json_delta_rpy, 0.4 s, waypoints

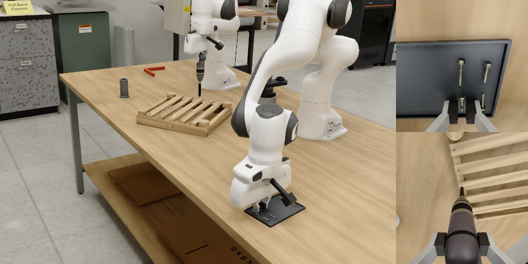R 313 -79 233, 0 0 -100, 92 40 0, 35. L 595 707 16, 0 0 -100, 99 13 0, 9. Camera 1286 1488 658, -49 -79 -38, -86 52 3

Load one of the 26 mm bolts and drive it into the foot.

{"right": {"position": {"x": 0.0, "y": -0.6, "z": -8.4}, "grip": 0.00}, "left": {"grip": 0.12}}
